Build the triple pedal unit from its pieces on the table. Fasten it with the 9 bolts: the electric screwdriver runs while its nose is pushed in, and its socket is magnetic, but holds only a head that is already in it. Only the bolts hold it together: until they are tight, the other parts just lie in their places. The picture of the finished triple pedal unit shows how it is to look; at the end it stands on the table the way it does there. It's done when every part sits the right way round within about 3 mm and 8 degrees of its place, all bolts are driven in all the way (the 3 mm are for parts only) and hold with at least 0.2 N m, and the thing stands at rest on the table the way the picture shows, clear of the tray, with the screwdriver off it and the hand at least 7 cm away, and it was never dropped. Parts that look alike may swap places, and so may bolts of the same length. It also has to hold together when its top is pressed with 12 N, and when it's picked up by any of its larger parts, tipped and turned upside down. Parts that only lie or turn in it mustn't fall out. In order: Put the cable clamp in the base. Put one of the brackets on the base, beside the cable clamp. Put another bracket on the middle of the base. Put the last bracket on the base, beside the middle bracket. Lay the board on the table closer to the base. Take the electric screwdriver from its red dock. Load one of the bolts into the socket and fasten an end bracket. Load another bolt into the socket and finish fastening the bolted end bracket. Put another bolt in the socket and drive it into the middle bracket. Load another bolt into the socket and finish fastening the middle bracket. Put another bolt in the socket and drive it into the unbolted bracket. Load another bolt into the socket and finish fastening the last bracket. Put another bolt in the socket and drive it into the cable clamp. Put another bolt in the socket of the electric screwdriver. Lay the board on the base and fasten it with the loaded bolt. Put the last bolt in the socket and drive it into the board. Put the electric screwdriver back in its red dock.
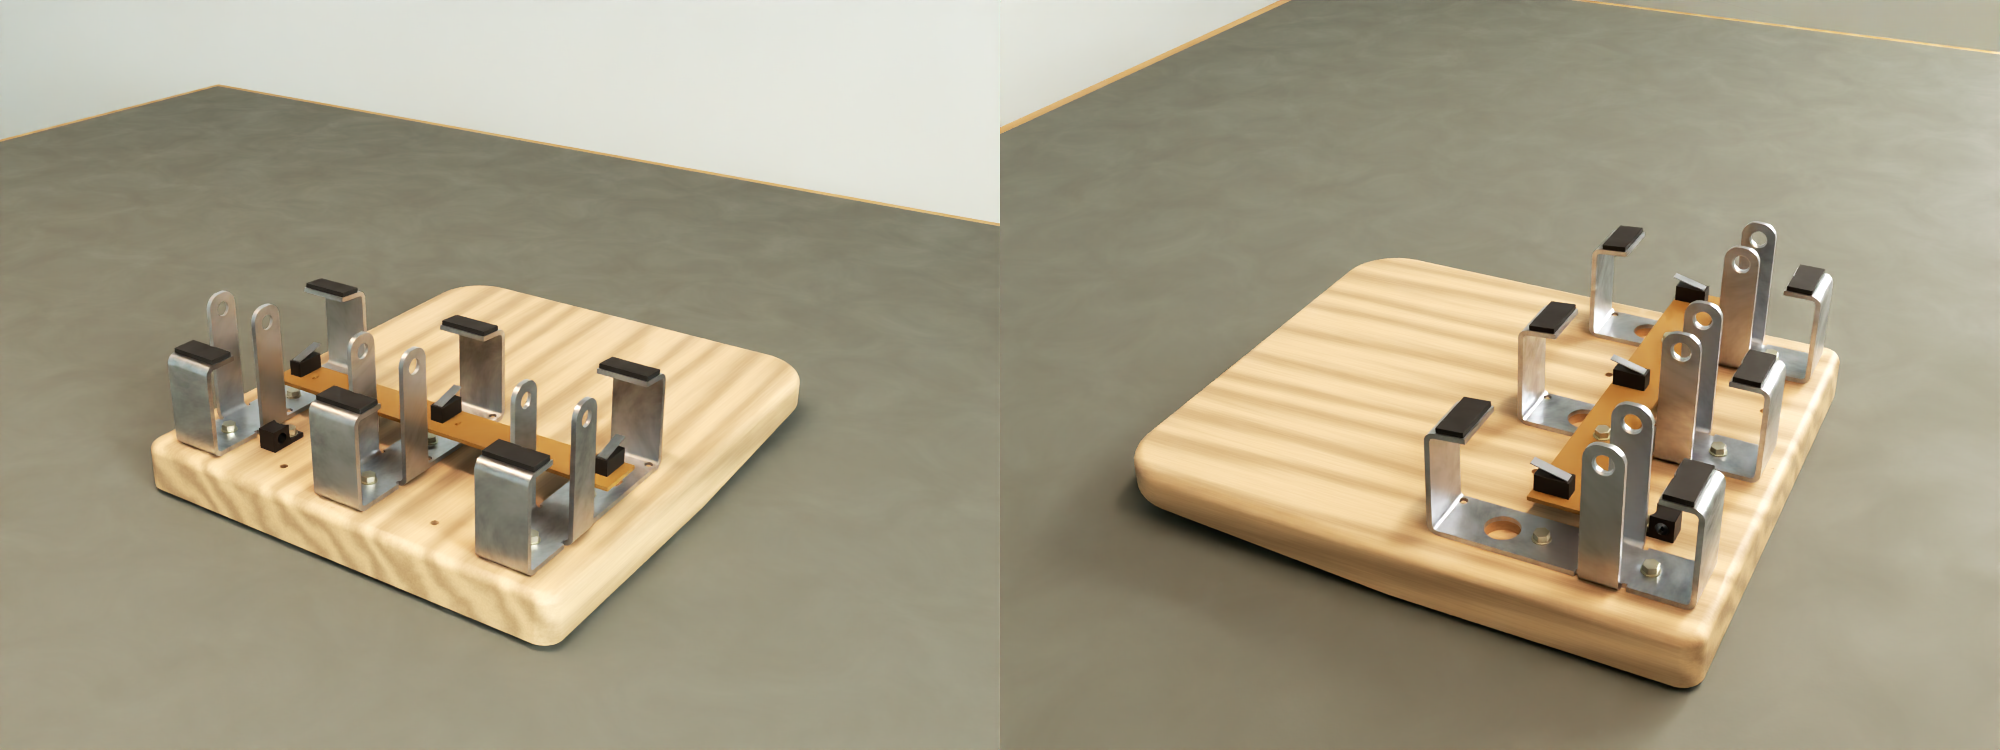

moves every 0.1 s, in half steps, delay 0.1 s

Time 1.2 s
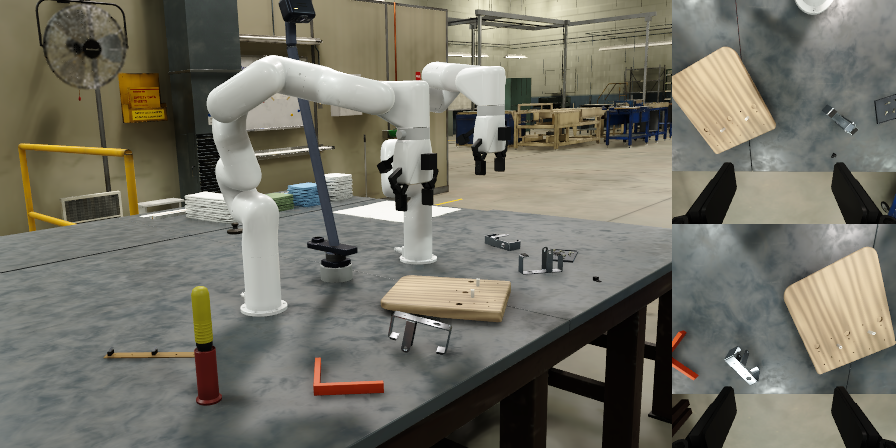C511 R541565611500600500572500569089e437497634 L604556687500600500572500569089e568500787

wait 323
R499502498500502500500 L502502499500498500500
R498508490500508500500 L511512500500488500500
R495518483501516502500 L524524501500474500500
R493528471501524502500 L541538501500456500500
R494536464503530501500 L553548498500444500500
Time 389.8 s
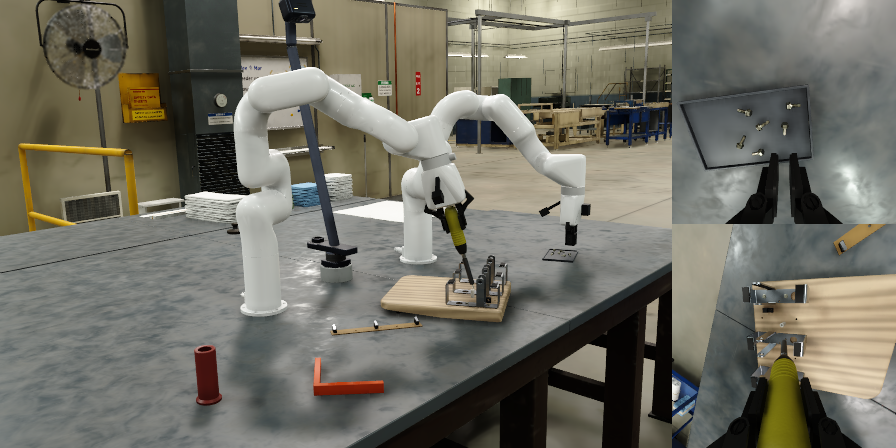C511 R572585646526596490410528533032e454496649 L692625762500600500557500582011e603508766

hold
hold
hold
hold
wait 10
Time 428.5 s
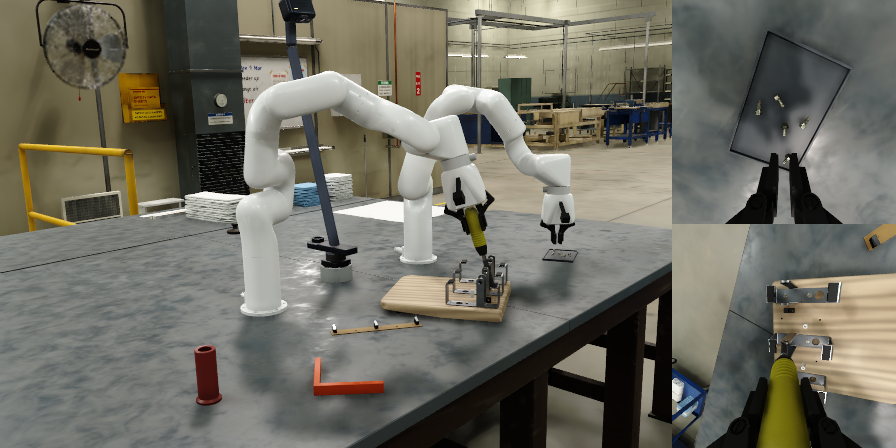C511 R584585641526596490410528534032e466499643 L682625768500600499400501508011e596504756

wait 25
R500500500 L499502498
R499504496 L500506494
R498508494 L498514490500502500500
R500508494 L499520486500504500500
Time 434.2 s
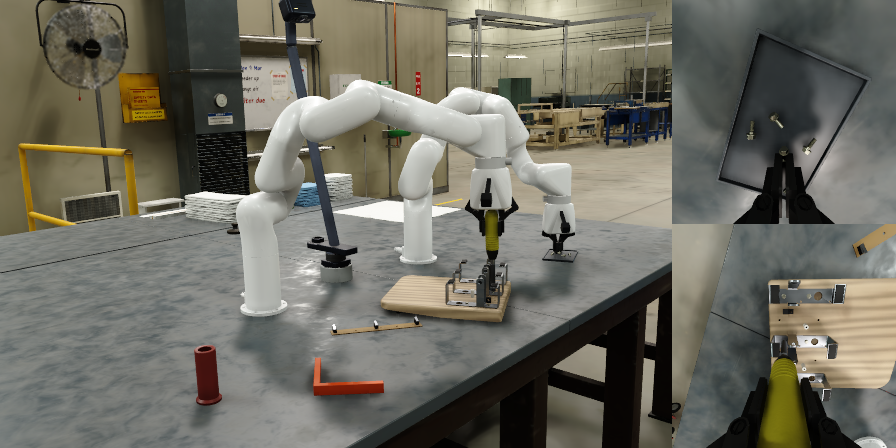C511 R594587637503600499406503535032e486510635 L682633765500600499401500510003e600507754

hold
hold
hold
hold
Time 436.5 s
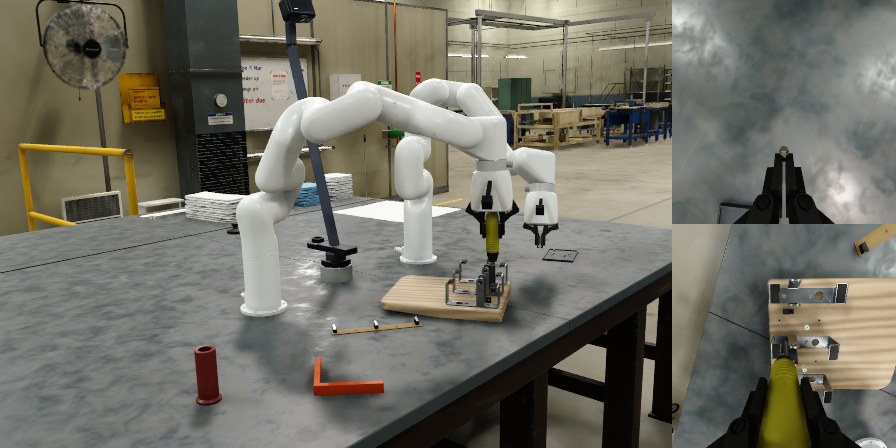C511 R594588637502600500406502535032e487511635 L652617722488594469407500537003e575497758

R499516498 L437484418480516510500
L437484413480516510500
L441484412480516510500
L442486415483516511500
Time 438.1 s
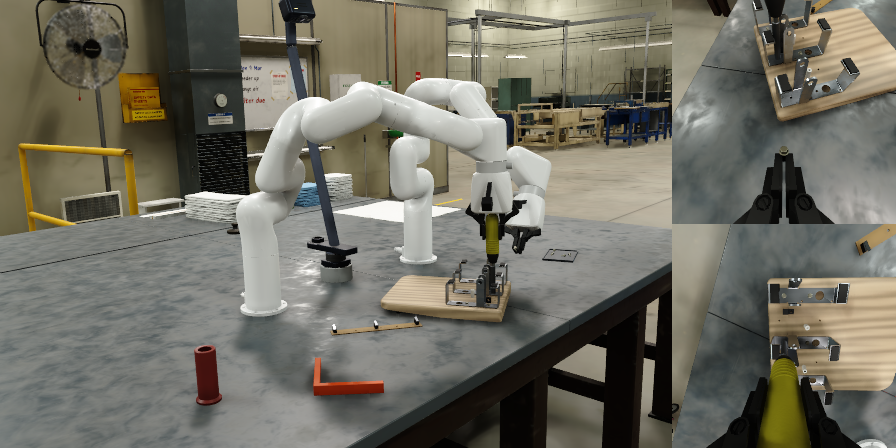C511 R594589637502600500406502535032e487511635 L624610684464579451419500559003e573497755

hold
hold
hold
hold
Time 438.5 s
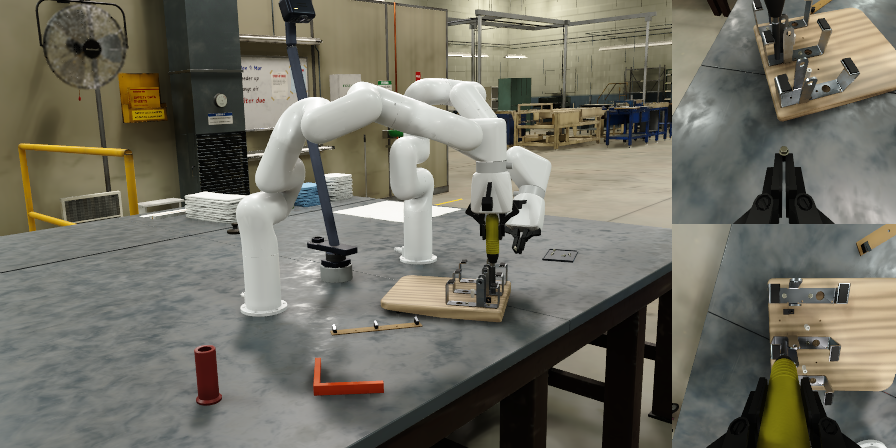C511 R594589637502600499406502535033e487511635 L624610684464579451419500559003e573497755

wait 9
R497506499
R497500499
R497494499
R497490499
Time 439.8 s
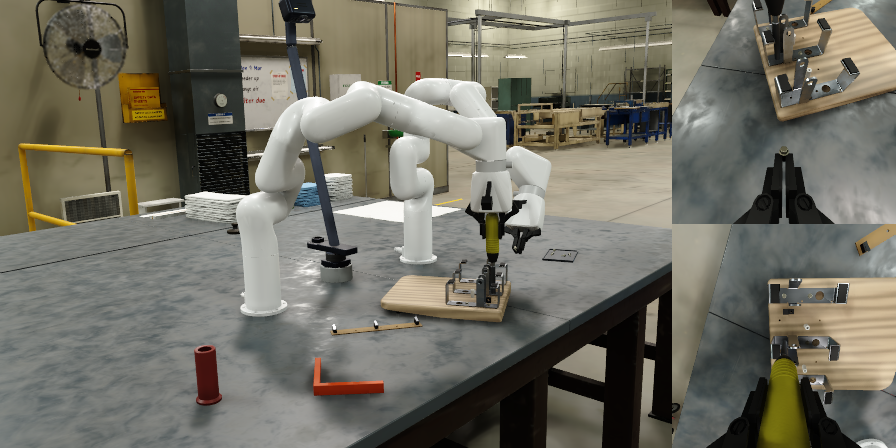C511 R594588637503600499406503535032e486511635 L624610684464579451419500559003e573497755

R497476499
R497458499
R498448501
R499452507
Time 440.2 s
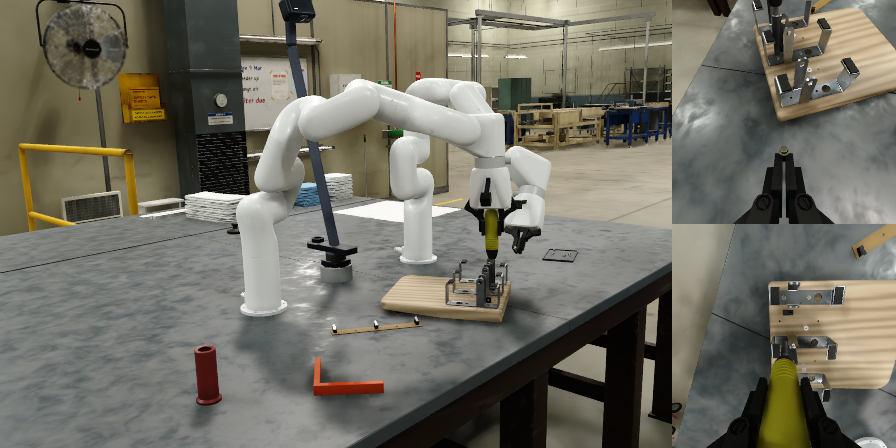C511 R593585637503600499407503535032e485510635 L624610684464579451419500559003e573497755

R500462504
R501468502
hold
R499494503
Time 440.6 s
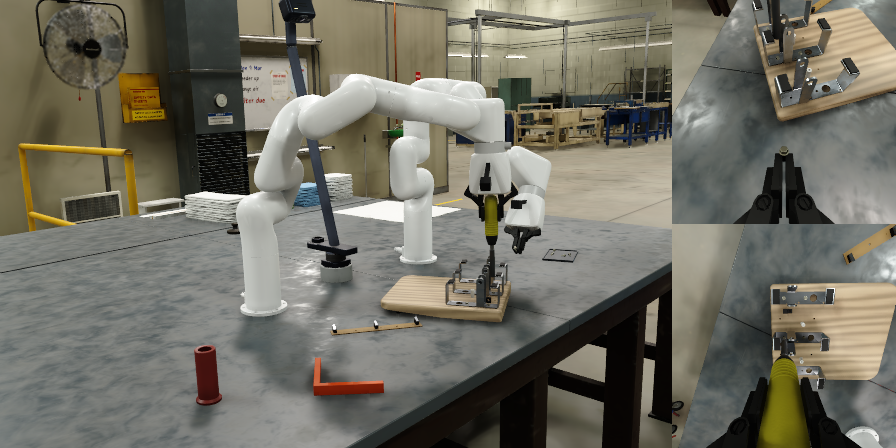C511 R593577637503600498406503535032e485509636 L624610684464579451419500559003e573497755

hold
hold
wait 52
R500494500
R500478500
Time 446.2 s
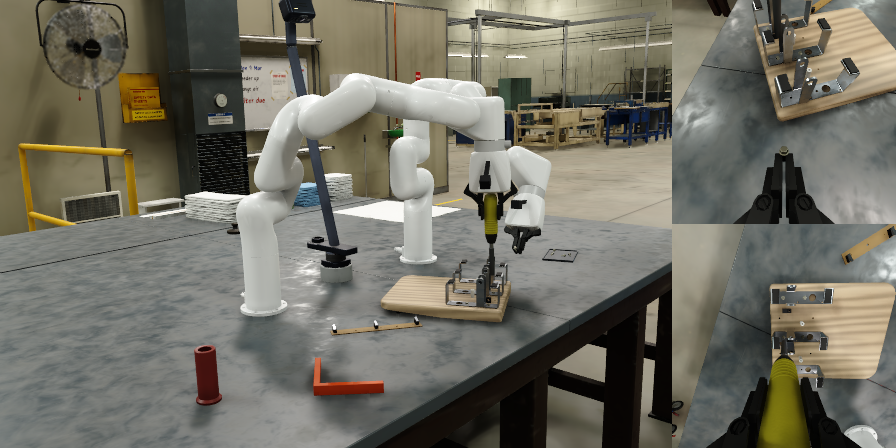C511 R593576638502600498406503535032e485509636 L624610684464579451419500559003e573497755

R501462502502500499500
R501452508510502494500
R499458520520504486500
R500476532533508476500
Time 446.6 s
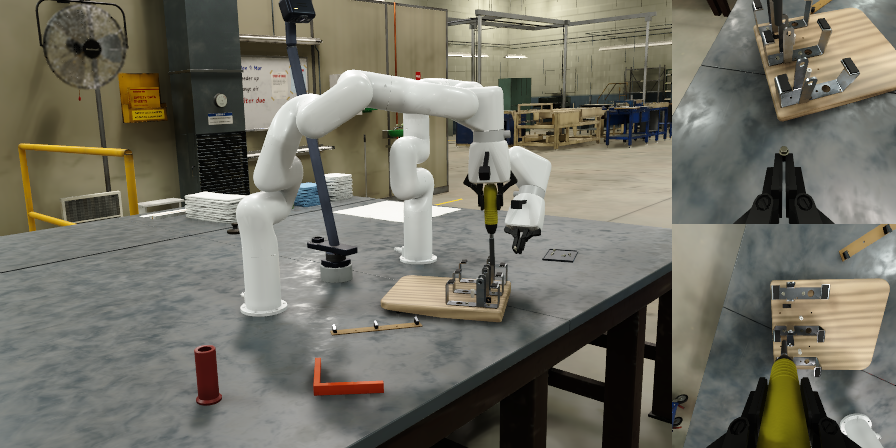C511 R593569639505600503407504536032e484508637 L624610684464579451419500559003e573497755

R501494547542510470500
R500510548544516470500
R499508552540524467500
R500508558534532467500
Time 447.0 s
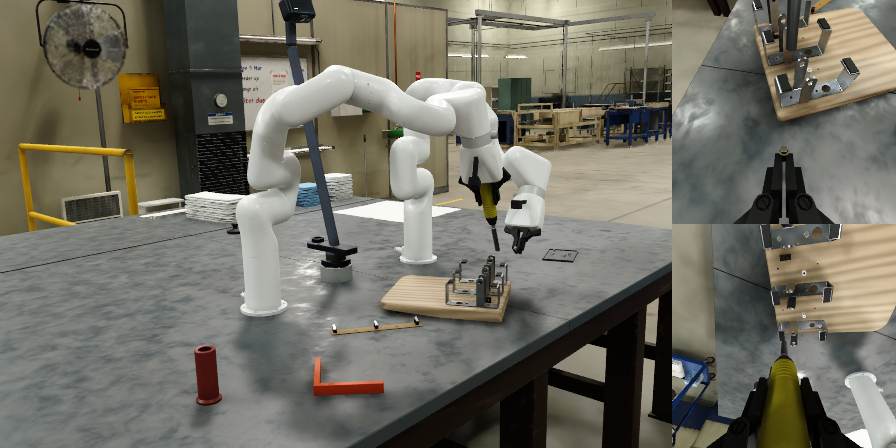C511 R593568648527592530412511547032e472502637 L624610684464579451419500559003e573497755

R499514563527538472500
R503520557518540480500
R510526552510538487500
R514528542504524494500
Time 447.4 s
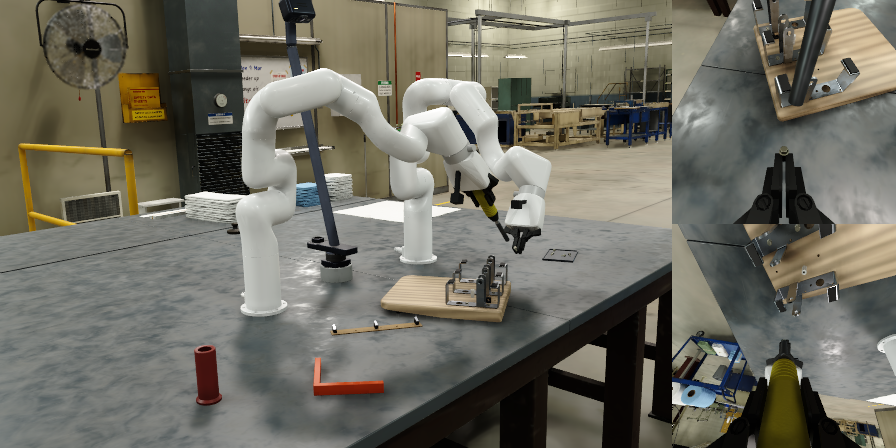C511 R594571660551579534430515570032e462498644 L624610684464579451419500559003e573497755

R516524524501510497500
R511516506
hold
R500498504
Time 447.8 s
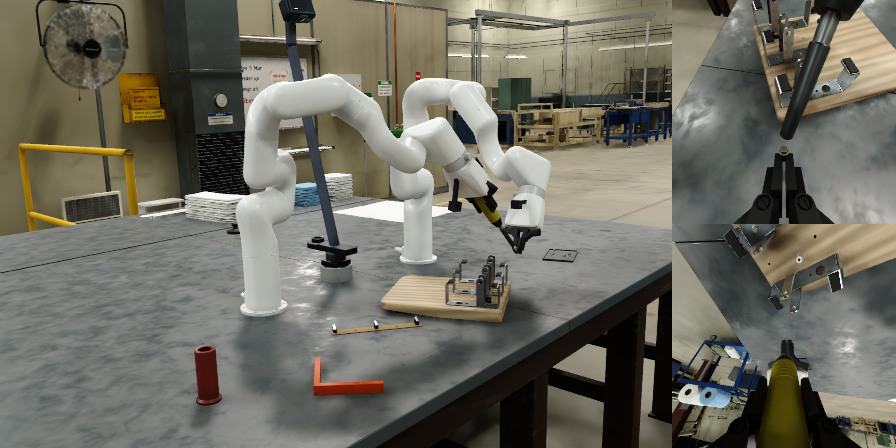C511 R597575664555578531436515575032e465499644 L624610684464579451419500559003e573497755

hold
R500498500
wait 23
L497496497
L495494493499500503500
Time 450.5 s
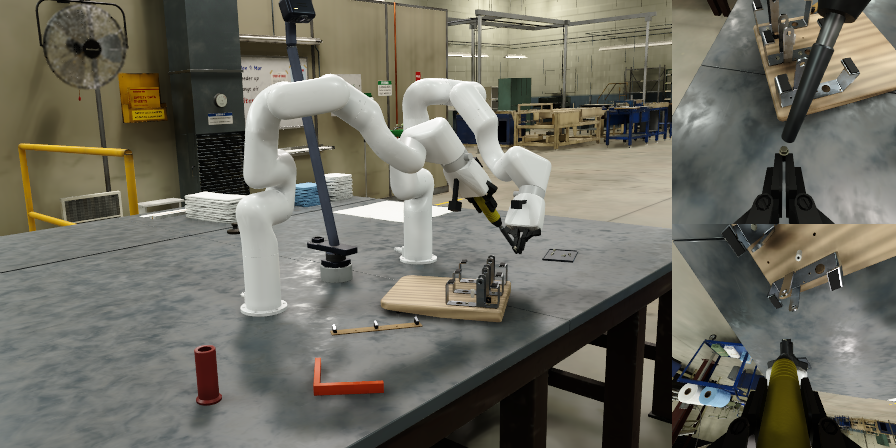C511 R597575665555578531436516575032e465499644 L624610684464579451419500559003e573497755

L492492490
L493490494
L494490496
L497494497
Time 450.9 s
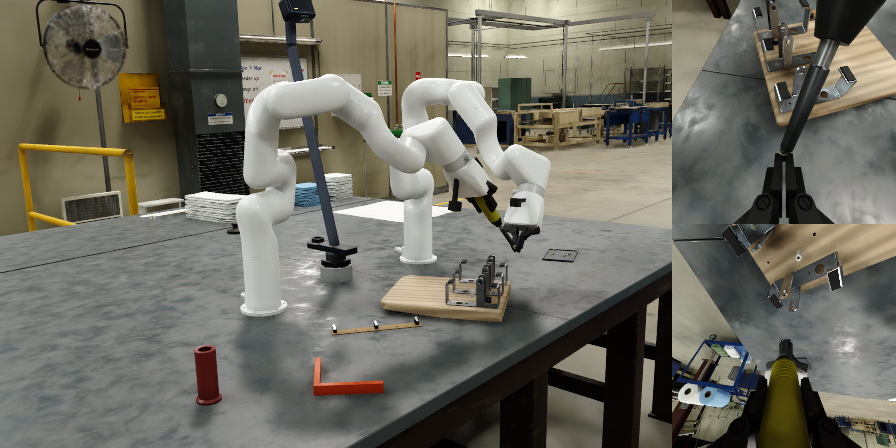C511 R596575665555578531436516575032e465499644 L623608682464579450419500559003e572497755

L497498497500500500500
L497496499
R500498500502500499500
L498498501
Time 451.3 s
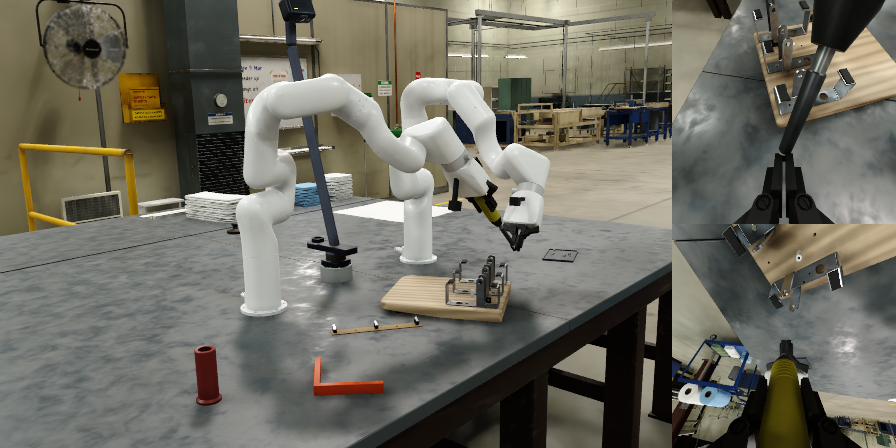C511 R596575665555578530436516575032e465499644 L622608682464579450419500559003e571496756

L497500503
hold
L495500504
L497500503499500498500
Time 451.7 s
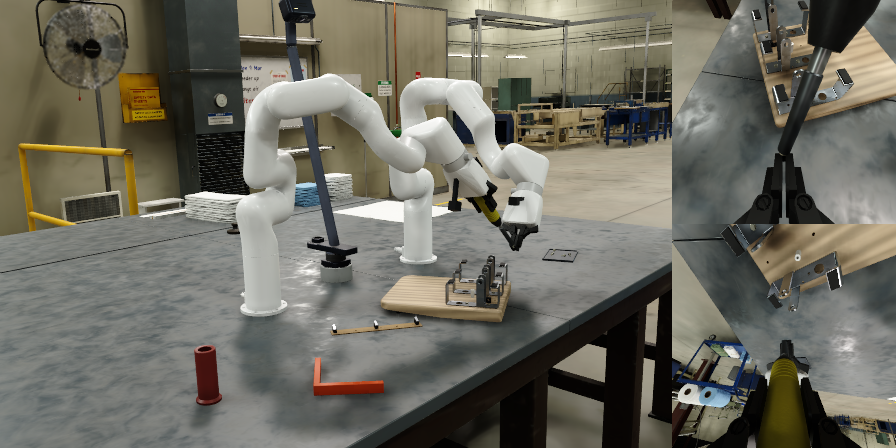C511 R596575665555578531436515575032e465499644 L622608682464579450419500559003e570496756

L499500503496504495500
R502500499499502498500 L500498500493510492500
L501498497489514489500
L500498496486516486500
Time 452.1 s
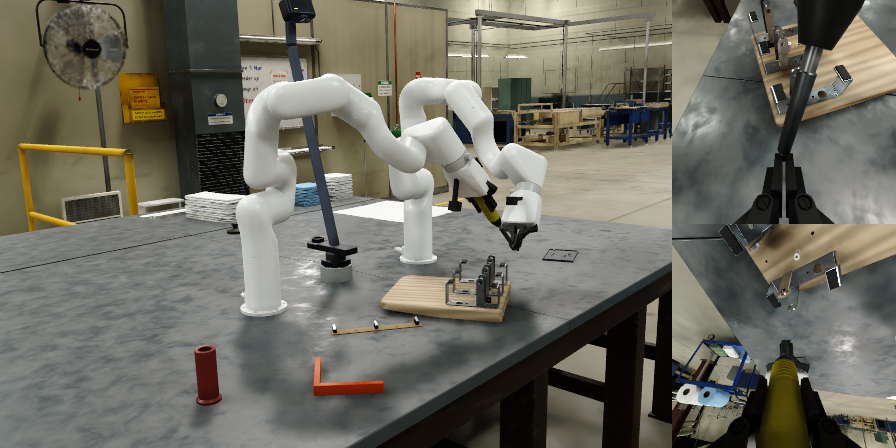C511 R596575665554578532435514575032e465499644 L622608683465579449422506562003e569496757

L501498493485518484500
L504498494488516486500
L502498495492510490500
hold
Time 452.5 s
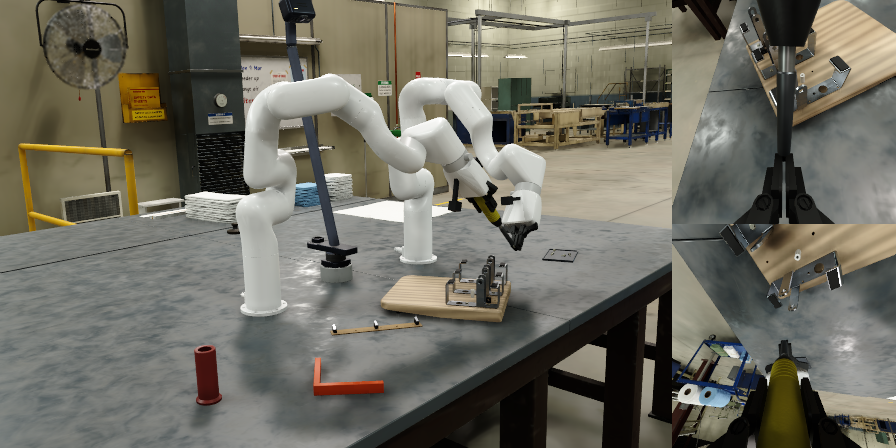C511 R597575665555578531436515575032e465499644 L622607681468577446431519569003e569496757

hold
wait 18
L500500500500500500514
L500500500500500500505
hold
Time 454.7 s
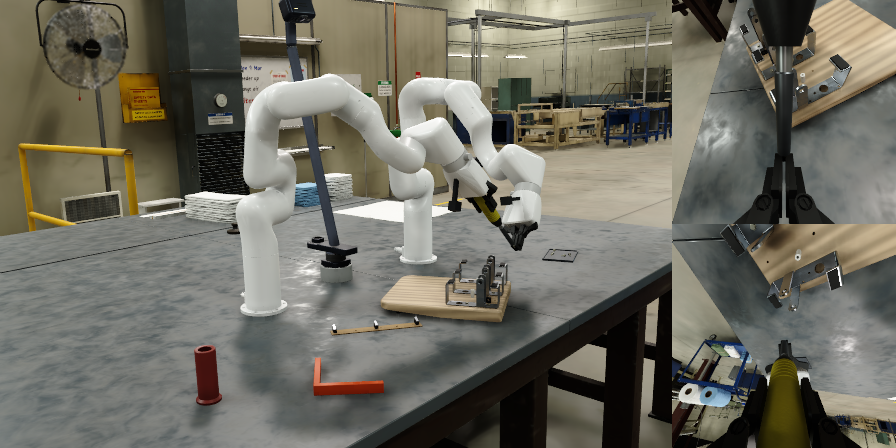C511 R596575665555578531436515575032e465499644 L622607681468577445431521569003e569496757

R500498500
hold
L507502506
L516504513
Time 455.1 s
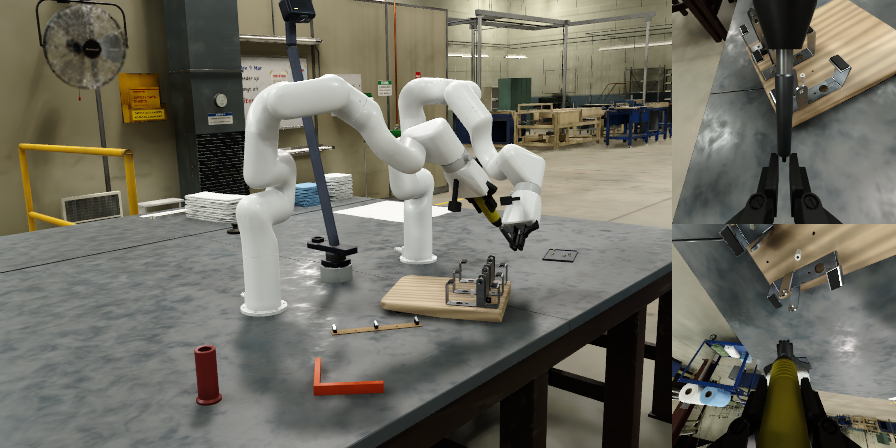C511 R596575665555578531436515575032e465499644 L622607681468577445431521569011e569496757

L519506516
L516504513
L510504509
hold
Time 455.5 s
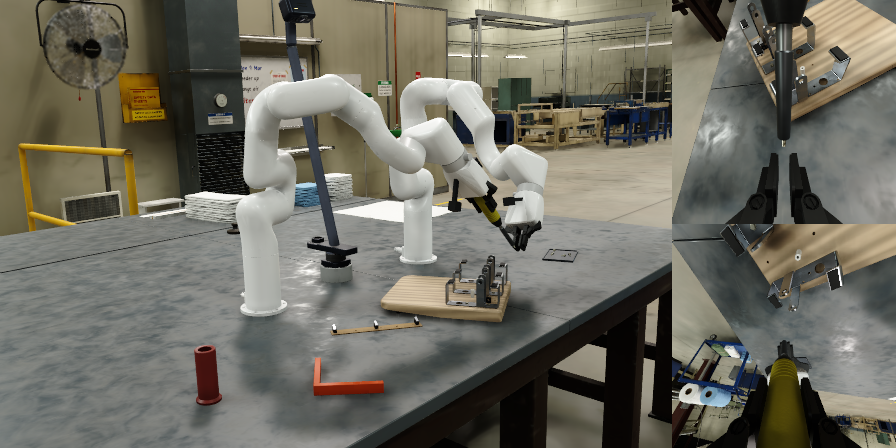C511 R596575665555578531436515575032e465499644 L625608684468577445431520569011e571496757

hold
hold
hold
hold
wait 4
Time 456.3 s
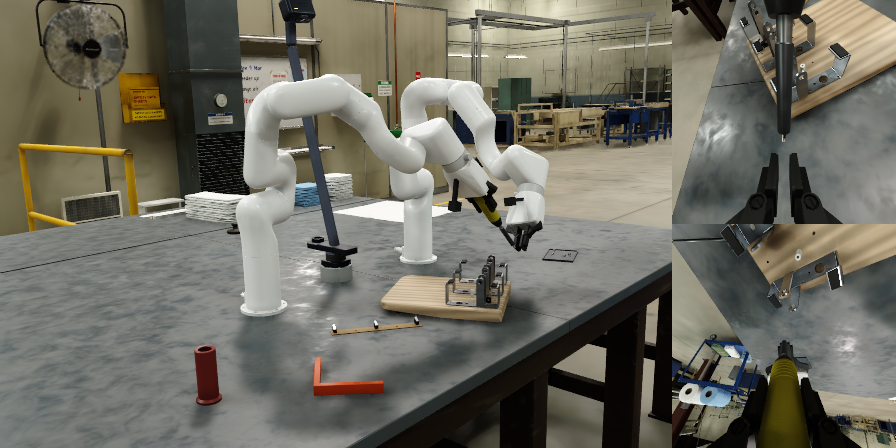C511 R596575665555578531436515575032e465499644 L626609684468577445431520569011e571496756

hold
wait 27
R497494499 L501494504
R488482496498498501500 L509484516502498499500
R480462497493496503500 L522480532504492499500
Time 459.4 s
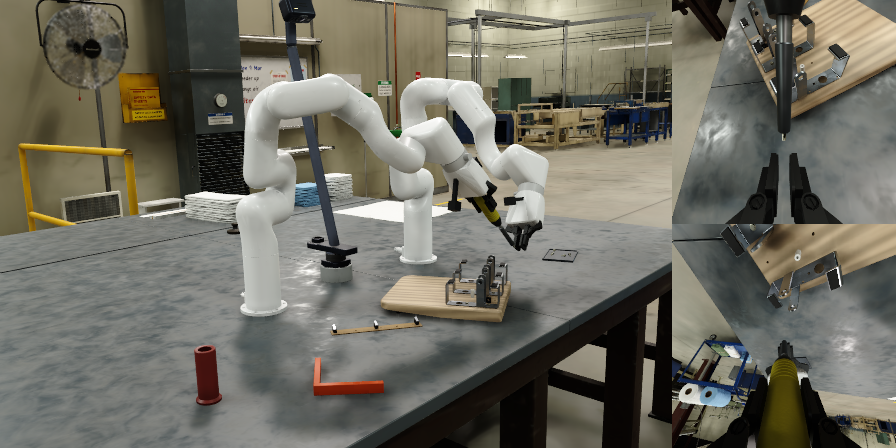C511 R596575665555578531436515575032e465499644 L626608685468577445431521569011e571496757

R474442504484490509500 L538492552509478496500
R470434512476484516500 L550508566515466494500
R467434515467480520500 L559520578521458494500
R465448514462478519500 L561524581523456493500
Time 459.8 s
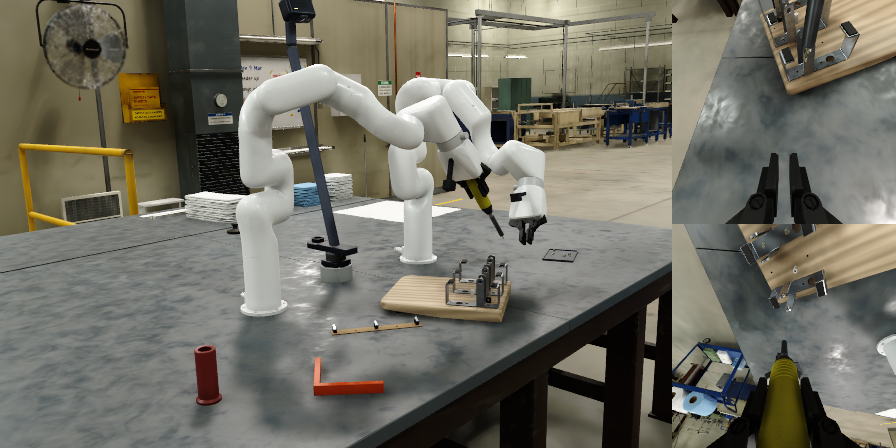C511 R590563666546585524428520567032e459497647 L635607697480583447420518557011e566496760

R461474516461476520500 L562526585523454493500
R462498517458476519500 L565526586524454495500
R465526516459478516500 L561526581523454499500
R471546514464482512500 L561526581524452501500
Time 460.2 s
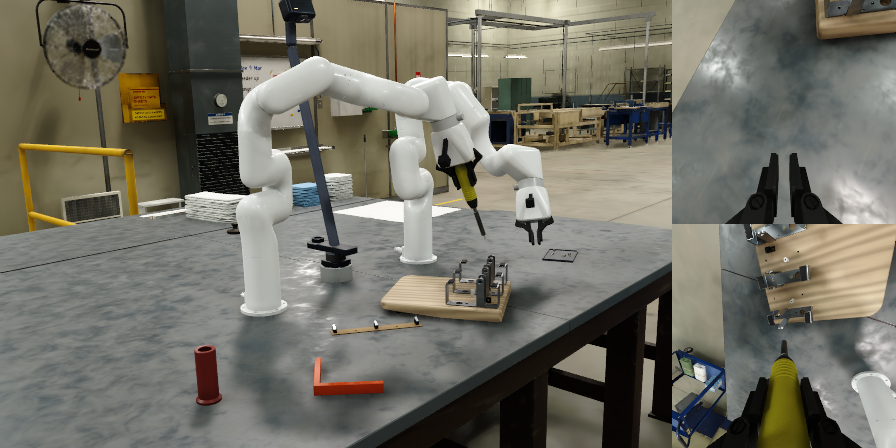C511 R582560669531595503416526547032e458497649 L648613715498591458406512531011e566496762

R480562510474486510500 L561522581524454501500
R488568509483490507500 L559524584525454503500
R498566501491494504500 L560524586524454506500
R504556499 L557526583523454508500
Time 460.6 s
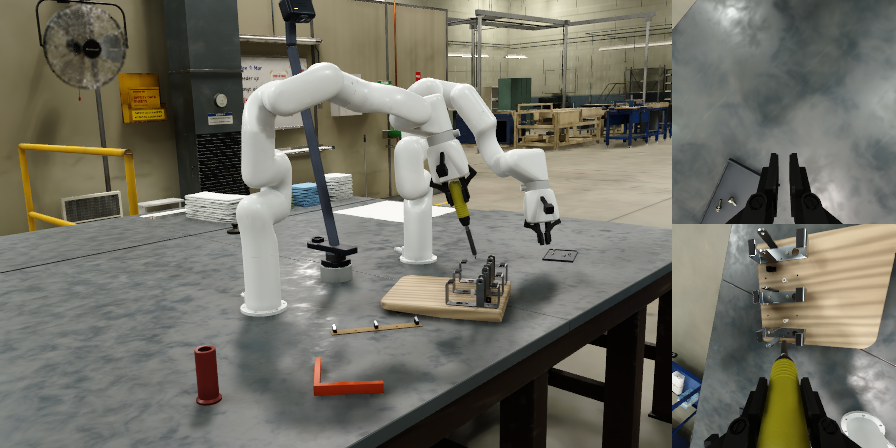C511 R579573671526596489410528535032e461498649 L660617732507597476400507499011e572496760

R505546496 L561524583521454509500
R506536498 L561524583520454512500
R504524500 L553520578518458512500
R504514500 L543516565515466511500
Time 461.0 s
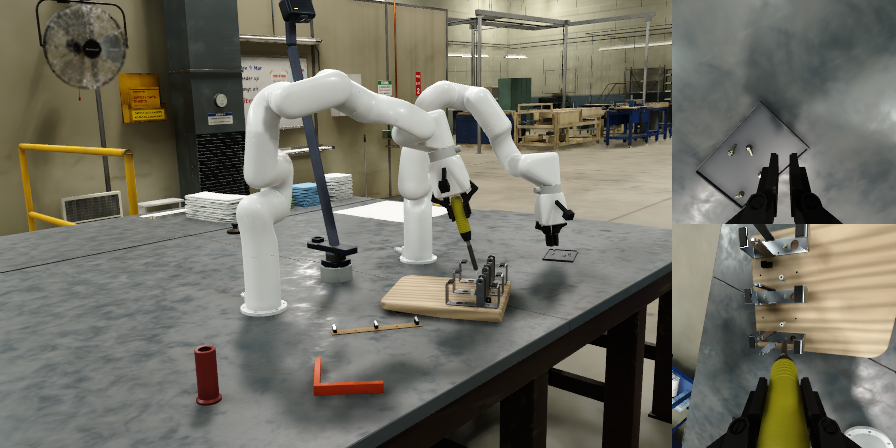C511 R580582670526596489410528534032e465499647 L672623750505600492406502467011e584499758

R504512499 L532512548512476508500
R504508499 L521508530506484504500
L510504515503492501500
hold
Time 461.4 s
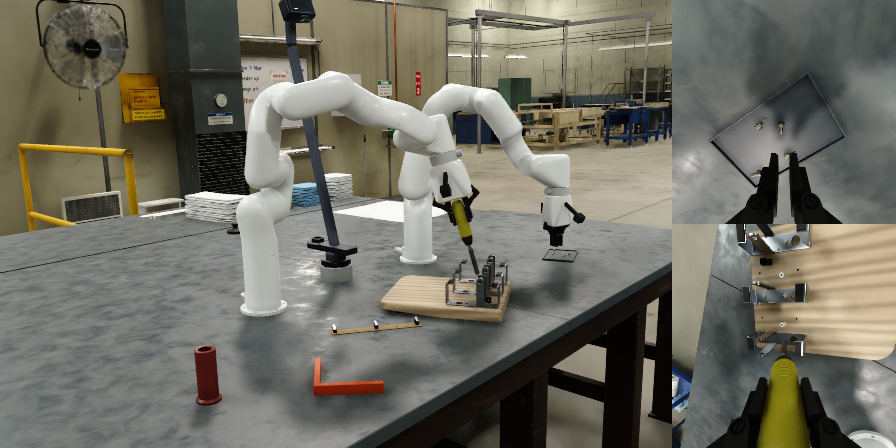C511 R581585670526596489410528534032e467499646 L678625759500600499412500452011e592502757

R500498500
hold
hold
hold
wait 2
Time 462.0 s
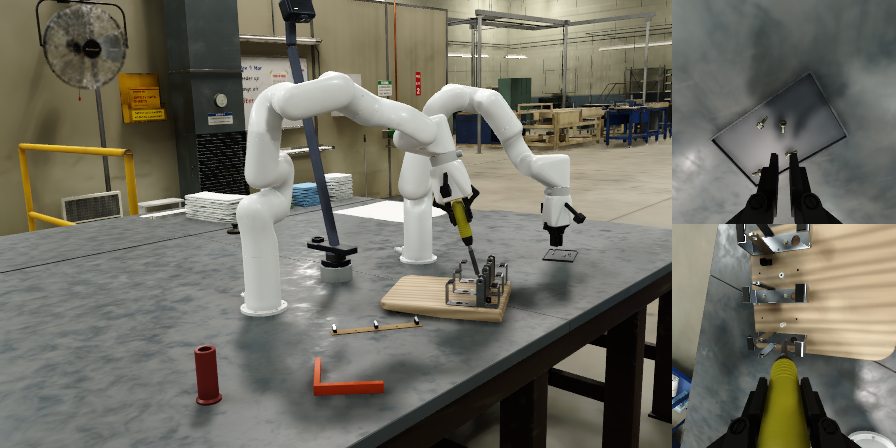C511 R581585670526596489410528534032e467500646 L678625759500600499412500452011e593502756

hold
hold
hold
hold
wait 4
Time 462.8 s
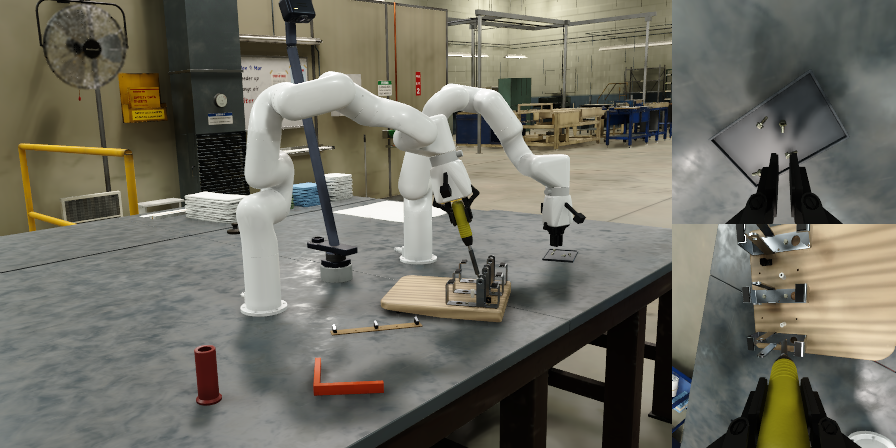C511 R581585670526596489410528534032e467500646 L678625759500600499412500452011e593502756

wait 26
R500502500 L503504497
R497506499 L505510491
R497508497 L507518486500502500500
R499506498 L509522484500504500500
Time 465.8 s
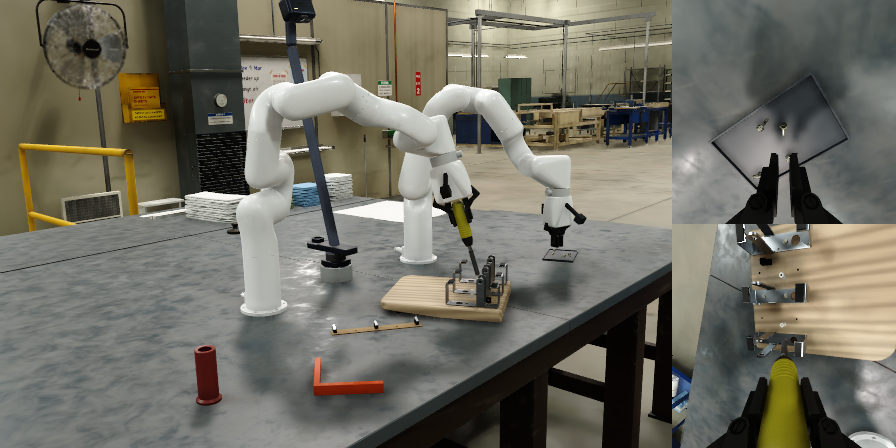C511 R581586670525596489410528534032e467500646 L679626758500600499412500452011e594503756

R501504497 L507522486
L503522492500502500500
R500502500 L501516497
L500512500
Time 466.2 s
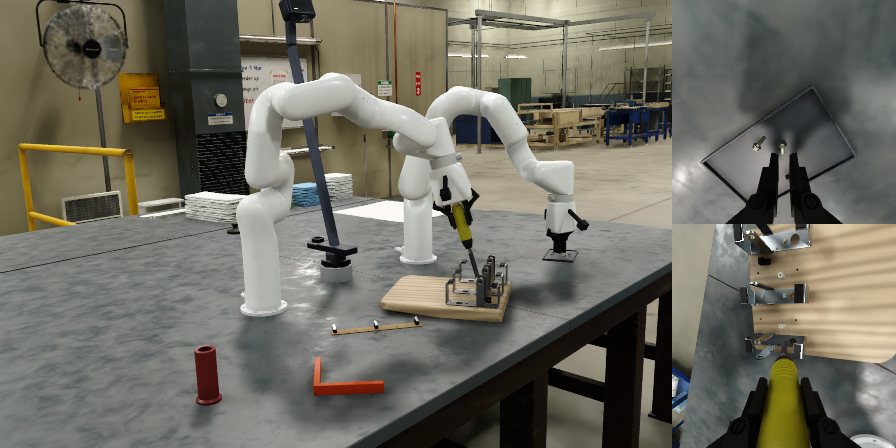C511 R581587670526596489410528534032e467500646 L680631756500600499411500454011e597505755

R498502501 L503506501
R496502501 L501508502500500500489
R494502502
R495502504
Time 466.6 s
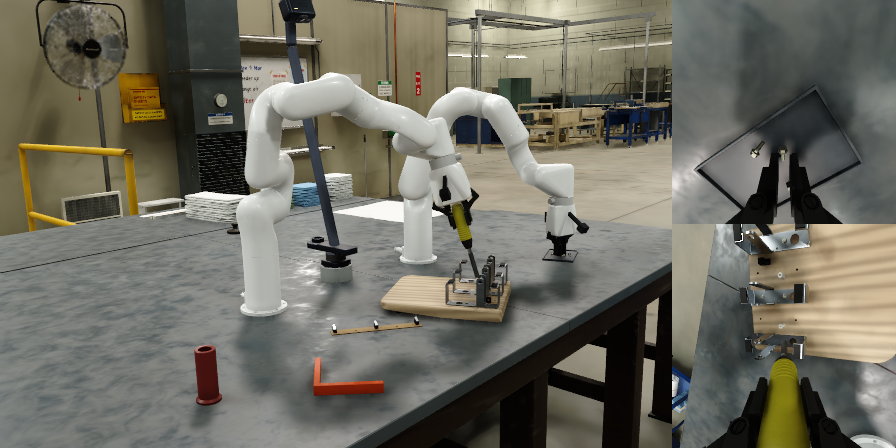C511 R580587670526596489410528534032e467500646 L680633756500600499411500454011e599506754

R496498501
R498498501
R507498495502500506500
R517496493503500512500
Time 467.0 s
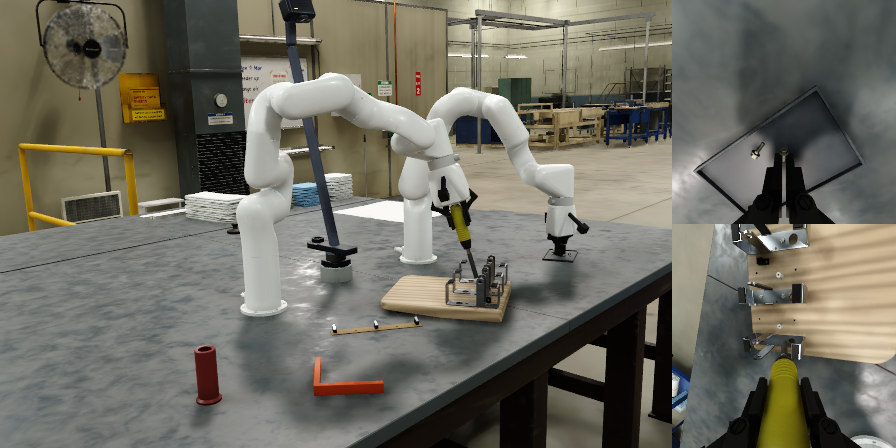C511 R580587670526596489410529534032e466499647 L680633756500600499411500454003e599506754

R526494490505500517500
R530494490506500521500e560528472
R534494488509500522500
R534494488509500522500
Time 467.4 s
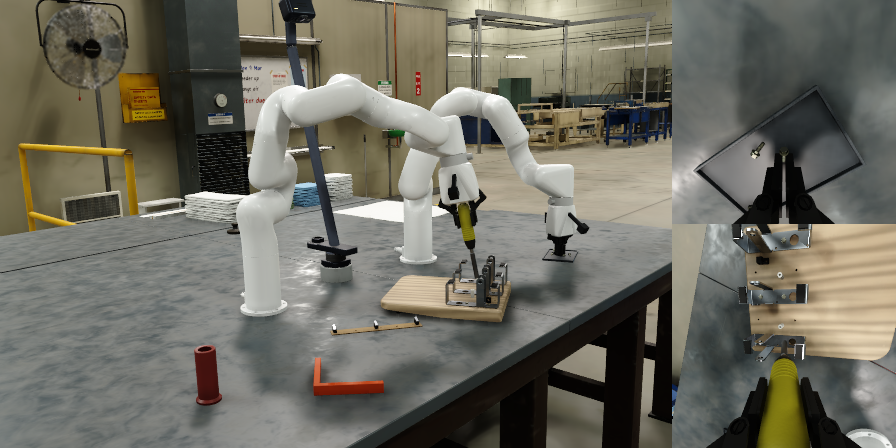C511 R584587669518598491408519534032e475503643 L680633756500600499411500454003e599506754

R529496491507500519500
R524498490506500515500
R515500494504500509500
hold
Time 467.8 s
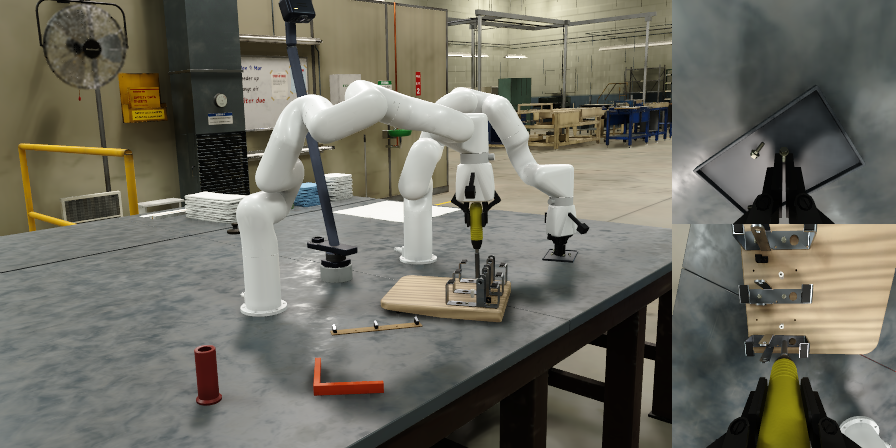C511 R591586666501600498406502535032e488511639 L680633756500600499411500454003e599506754

hold
hold
hold
hold
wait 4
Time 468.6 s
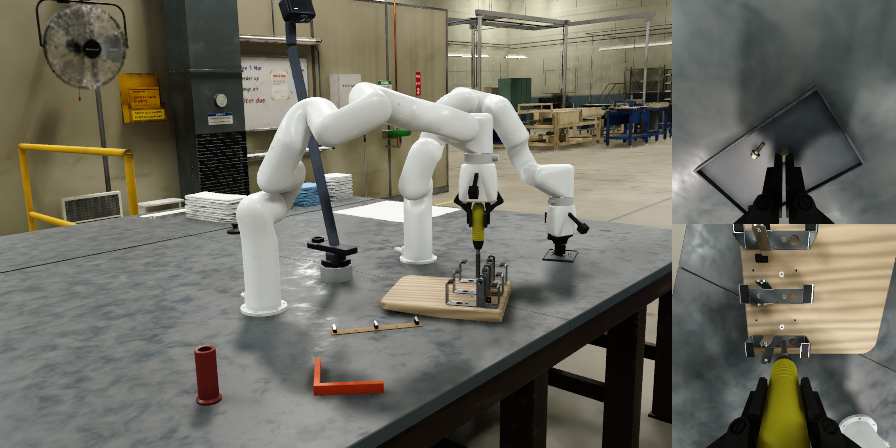C511 R591587666500600498406500535032e489512639 L680633756500600499411500454003e599506754

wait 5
R500500500 L500484500
R503504501 L499466496500502500500
R500506500 L484452476495510498500
R500506500 L461458451488522496500
R500508500 L444468430483532494500
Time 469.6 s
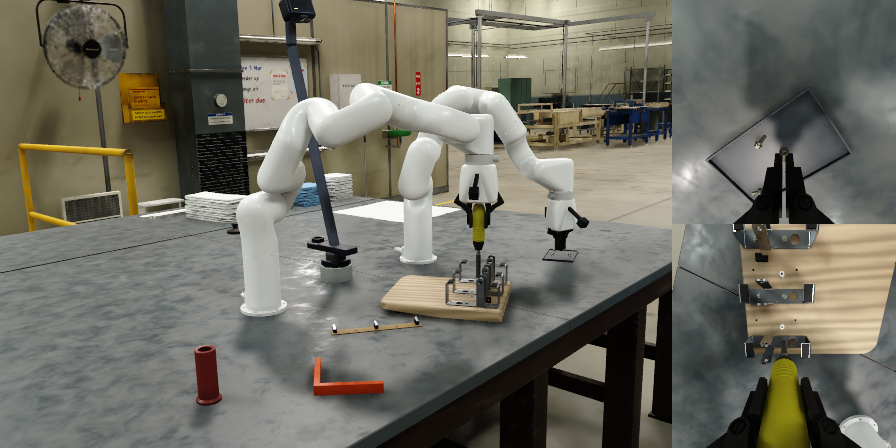C511 R592587666499600498406500535032e490512639 L679627754501600498410500456003e594503755

R500510500 L438480419481534495500
R499510498 L433486413479536496500
R499512498 L434486410479538496500
R499512498 L434484410477538496500
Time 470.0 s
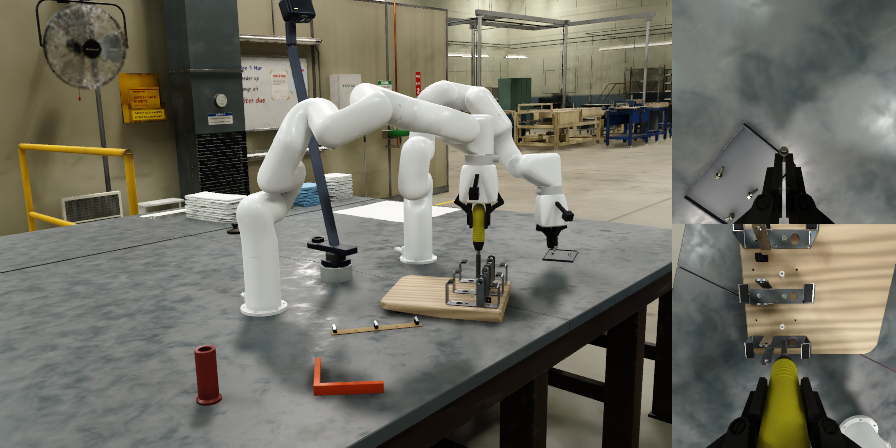C511 R592587666499600498406500535032e490512639 L667622738503599484402499479003e582498757

R499512498 L432486411477538501500
R500512500 L431482413477538501500
R500514500 L432480415477538503500
L431478420478538504500
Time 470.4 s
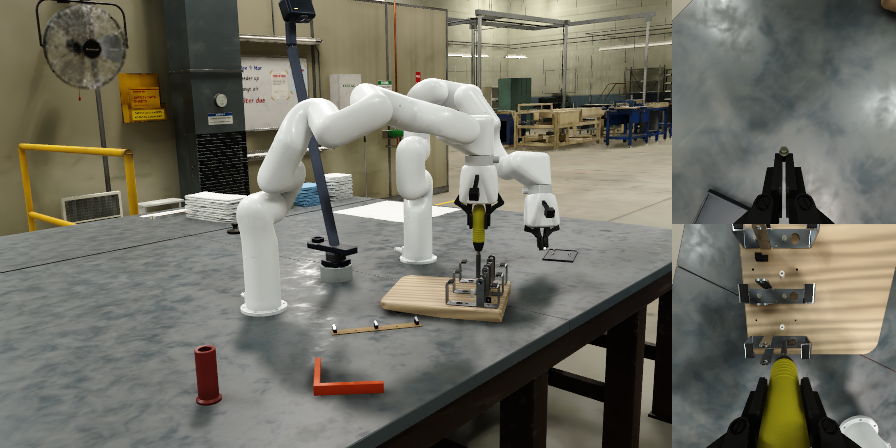C511 R592588666499600498406500535033e490513639 L652618719498595468400500507003e573497758

R499514498 L431478418479538506500
R500514500 L430478416478538509500
R500514500 L432478417478538511500
R500514500 L441480422480536510500
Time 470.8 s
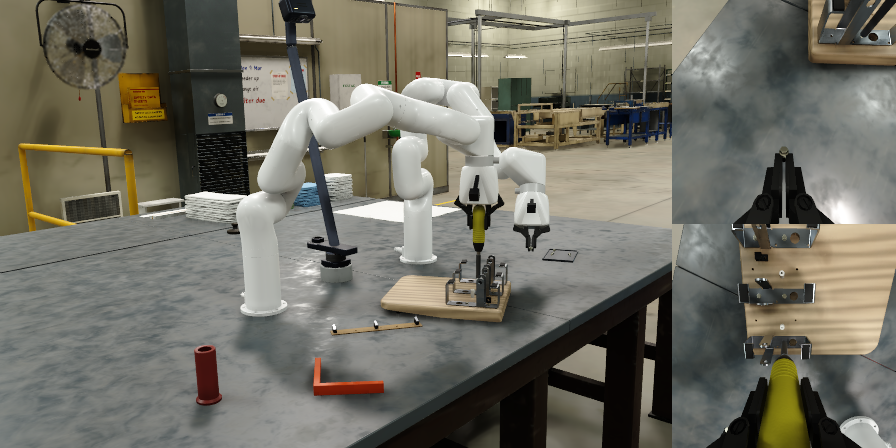C511 R592588666499600498406500535033e490513639 L639614703486589458405500532003e569496758

L442484426482534509500
R499516498 L457490446486524508500
L468494463490516508500
L486496482495508504500
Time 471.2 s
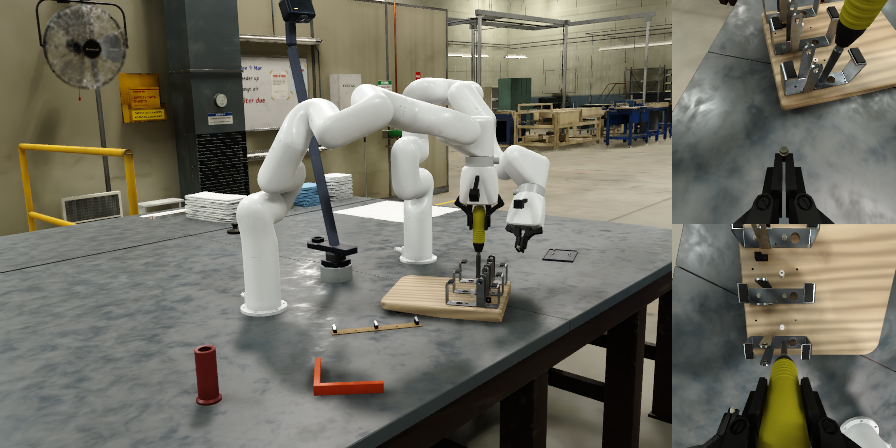C511 R592588666499600498406500535033e490513639 L627610687469582452416500554003e571496756

hold
hold
hold
hold
